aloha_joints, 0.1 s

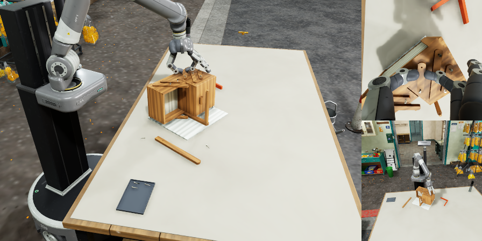R joints -28 18 11 103 -21 62 -10, 493 337 189, 10 7 -99, 82 56 12, 9, tips 0 -18 158, 30 113 166, 0 15 161, -30 113 166. Torso joints 643. Base. Camera 1168 -934 855, -40 73 -55, 88 48 0
[-0.495, 0.310, 0.200, 1.792, -0.372, 1.078, -0.169, 0.06, 0.000, -0.018, 0.158, 0.030, 0.113, 0.166, 0.000, 0.015, 0.161, -0.030, 0.113, 0.166, 0.643, 0.000, 0.000, 0.000]

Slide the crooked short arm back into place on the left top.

[-0.496, 0.309, 0.199, 1.791, -0.374, 1.079, -0.163, 0.00, 0.000, -0.017, 0.158, 0.030, 0.113, 0.166, 0.000, 0.013, 0.159, -0.030, 0.113, 0.166, 0.643, 0.000, 0.000, 0.000]
